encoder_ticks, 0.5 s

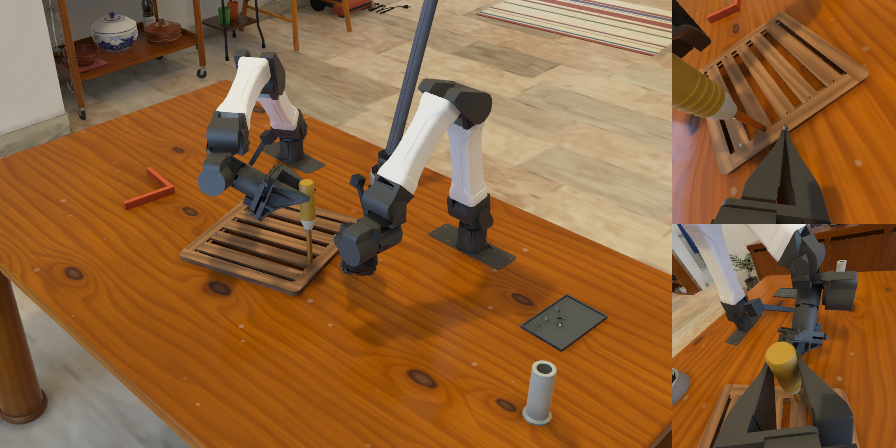R joints 33 42 65 61 24 102, 367 108 185, -43 81 -40, 88 47 0, 31. L joints 1 10 125 43 43 59, 322 147 70, 2 -73 -68, -84 36 -40, 1. Camera 1321 1198 1026, -58 -61 -54, -72 69 -2
2426,2531,2783,2747,2322,3213,31,2054,2160,3472,2538,2540,2724,1

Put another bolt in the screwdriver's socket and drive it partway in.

2426,2531,2783,2747,2324,3212,21,2054,2160,3472,2538,2540,2724,0
